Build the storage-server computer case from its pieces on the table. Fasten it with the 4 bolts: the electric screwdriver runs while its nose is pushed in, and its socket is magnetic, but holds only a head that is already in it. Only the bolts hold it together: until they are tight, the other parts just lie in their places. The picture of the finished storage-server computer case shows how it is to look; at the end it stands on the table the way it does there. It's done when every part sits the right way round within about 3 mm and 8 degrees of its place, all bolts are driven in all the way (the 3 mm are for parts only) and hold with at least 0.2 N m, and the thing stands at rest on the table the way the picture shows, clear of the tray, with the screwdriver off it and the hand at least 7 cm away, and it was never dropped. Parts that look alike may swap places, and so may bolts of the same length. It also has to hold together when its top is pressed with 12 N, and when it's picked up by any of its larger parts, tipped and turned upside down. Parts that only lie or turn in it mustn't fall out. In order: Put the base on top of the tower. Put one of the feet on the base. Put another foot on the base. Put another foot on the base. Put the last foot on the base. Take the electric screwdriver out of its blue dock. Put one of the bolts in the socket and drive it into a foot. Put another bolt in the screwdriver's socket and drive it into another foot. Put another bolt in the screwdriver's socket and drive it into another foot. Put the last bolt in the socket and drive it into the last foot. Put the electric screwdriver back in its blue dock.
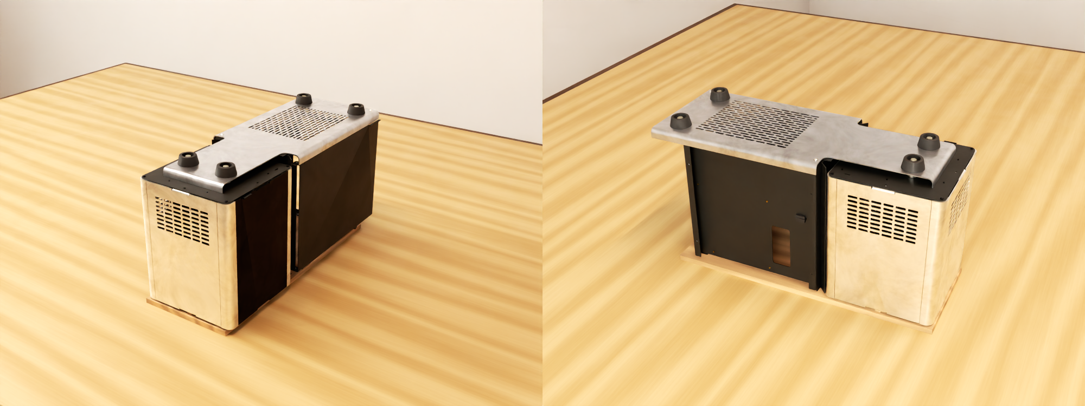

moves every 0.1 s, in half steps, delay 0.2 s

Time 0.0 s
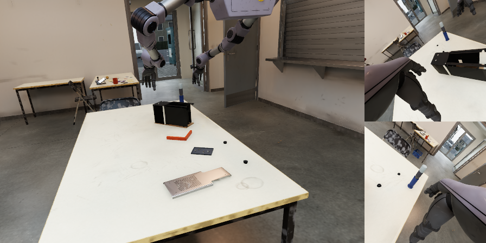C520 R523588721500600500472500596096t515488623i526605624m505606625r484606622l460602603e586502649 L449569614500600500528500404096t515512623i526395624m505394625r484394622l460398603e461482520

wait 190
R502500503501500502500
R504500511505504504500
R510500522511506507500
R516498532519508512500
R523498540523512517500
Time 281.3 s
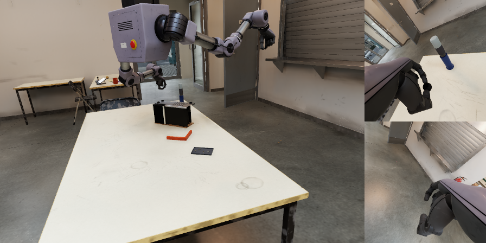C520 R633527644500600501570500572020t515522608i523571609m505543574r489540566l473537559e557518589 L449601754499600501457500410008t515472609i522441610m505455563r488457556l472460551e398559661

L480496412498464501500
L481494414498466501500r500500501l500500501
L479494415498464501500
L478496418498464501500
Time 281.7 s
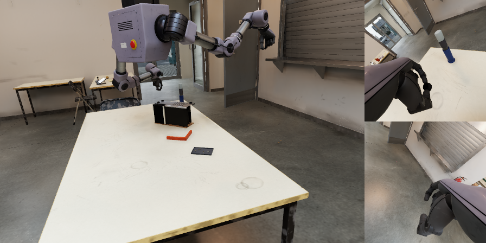C520 R633527644500600501570499572020t515522608i523571609m505543574r489540566l473537559e557518589 L444599733500600501485501401008t515472609i522441610m505455565r488458558l472461552e390565647

L478498418498464501500
L476498414500464500500m500501501
L477500412498464501500
L481500414498466501500t500496499
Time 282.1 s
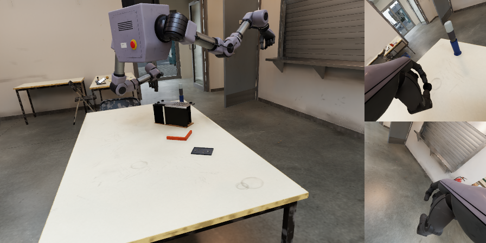C520 R633527644500600501570499572020t515522608i523571609m505543574r489540566l473537559e557519589 L439598716500600501511501401008t515472609i522441610m505455565r488458558l472461553e389569633

L482496413498466501500
L482494413498464501500
L482494425498468501500
L487494445498478501500
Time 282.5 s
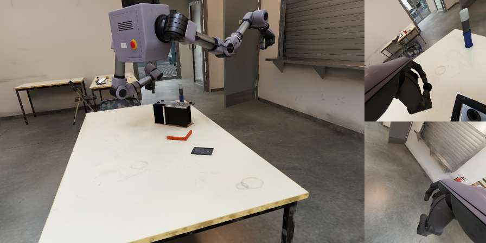C520 R633527644500600501570499572020t515522608i523571609m505543574r489540566l473537559e557519589 L434597697500600501536501407008t515472609i522441610m505456566r488458558l472461553e394572614

L492494470498488501500
L497498488498494501500
hold
hold
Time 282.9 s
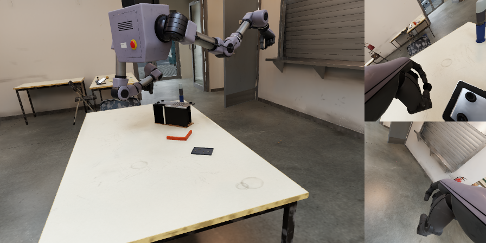C520 R633527644500600501570499572020t515522608i523571609m505543574r489540566l473537559e557519589 L432595687500600501549501413008t515472609i522441610m505456566r488458558l472461553e400573601

hold
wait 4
B501494502
B503485504
B505475507
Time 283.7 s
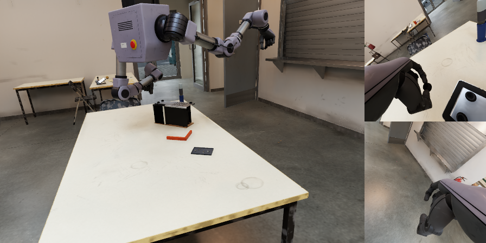C520 R633527644500600501570499572020t515522608i523571609m505543574r489540566l473537559e557519589 L432596687499600500549500413008t515472609i522441610m505456566r488458558l472461553e400573601

B507465510
B508456514
B510450516
Lt501496498 B511442518
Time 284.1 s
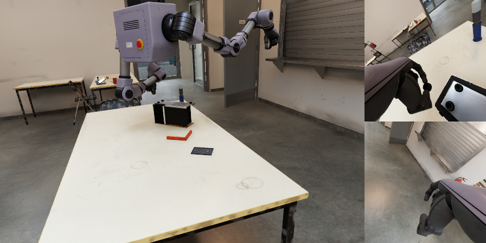C520 R641527642500600501568499573020t515522608i523571609m505543574r489540566l473537559e565519586 L439596680500600500551500414008t515472609i522441610m505456566r488458558l472461553e408573595

B512438518
B513433520
Lt501497499 B514431521
B514431521
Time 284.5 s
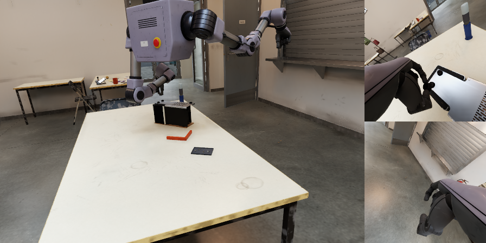C520 R658527639500600501564499577020t515522608i523571609m505543574r489540566l473537559e584519579 L454596666500600500556500417008t515472609i522441610m505456566r488458558l472461553e427573580

B514433520
B513436519
B512439518
L498500501 B511444517
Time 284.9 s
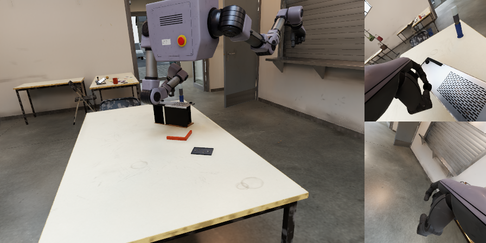C520 R679527636500600501559500581020t515522608i523571609m505543574r489540566l473537559e609518572 L474596651500600500561500421008t515472609i522441610m505456566r488458558l472461553e452573563

B510452515
B508459513
B506467510
B504477507
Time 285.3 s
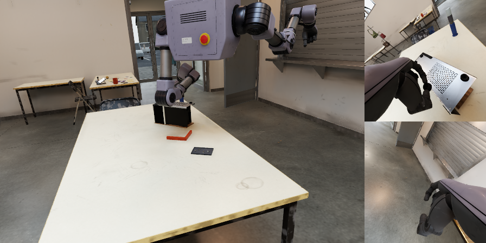C520 R695527635500600501555499583020t515522608i523571609m505543574r489540566l473537559e629518567 L490596640500600500565500424008t515472609i522442610m505456566r488458558l472461553e473573551

B502488504
hold
hold
hold
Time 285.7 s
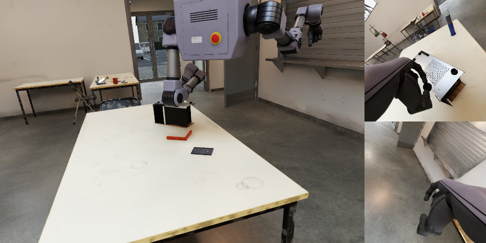C520 R701527635500600501554499584020t515522608i523571609m505543574r489540566l473537559e638518566 L496596636500600500566500425008t515472609i522442610m505456566r488458558l472461553e482573546

hold
hold
hold
hold
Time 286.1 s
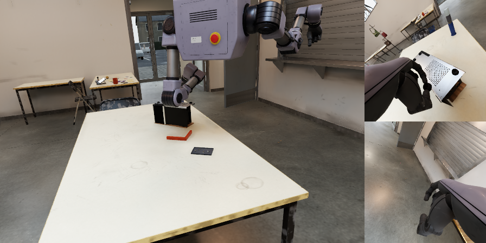C520 R701527635500600501554499584020t515522608i523571609m505543574r489540566l473537559e638519566 L495596636499600500566500425008t515472609i522442610m505456566r488458558l472461553e482573546

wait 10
L499504503
L498520508
L496536514
L496544509500502500500
L498540504t500496499
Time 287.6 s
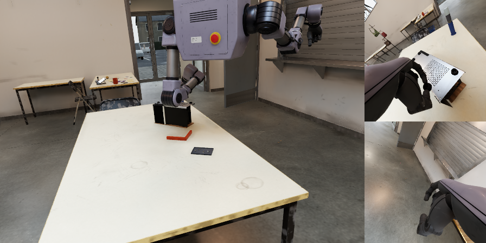C520 R701527635500600501554499584020t515522608i523571609m505543574r489540566l473537559e638519566 L495599638499600500566500425008t515472609i522442610m505456566r488458558l472461553e481573546

L500524500
hold
L500500500
hold
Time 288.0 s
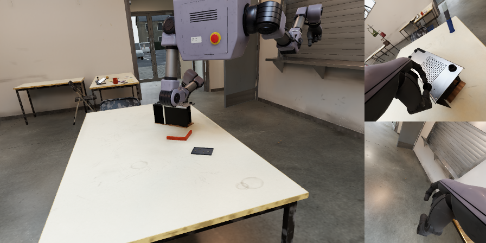C520 R701527635500600501554499584020t515522608i523571609m505543574r489540566l473537559e638519566 L495605638500600500565500424008t514472609i522442610m505456566r488458558l472461553e479572546

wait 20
Lt502496498
hold
hold
Lt501496499
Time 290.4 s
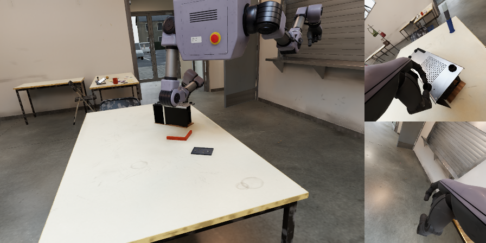C520 R701527635500600501554499584020t515522608i523571609m505543574r489540566l473537559e638519566 L495605638500600500565500424008t515472609i522442610m505456566r488458558l472461553e479572546

hold
hold
hold
hold
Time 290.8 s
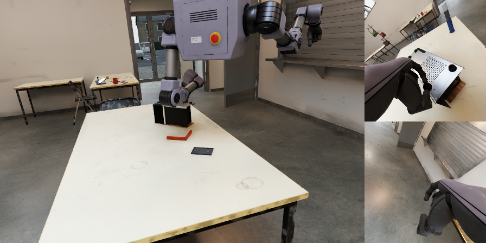C520 R701527635500600501554499584020t515522608i523571609m505543574r489540566l473537559e638519566 L495605638500600500565500424008t515472609i522442610m505456566r488458558l472461553e479572546

L501506502
L504518502
L505526504i500503499
L506528503
L504520502t500496498
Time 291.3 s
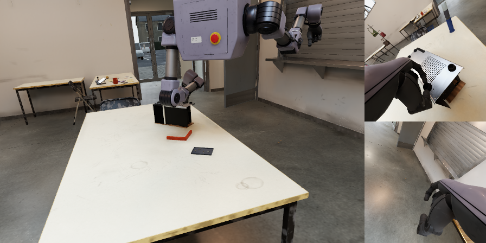C520 R701527635500600501554499584020t515522608i523571609m505543574r489540566l473537559e638519566 L495607639499600500565500424008t515472609i522442610m505456566r488458558l472461553e479572546

hold
L500502500
Li500504498
hold
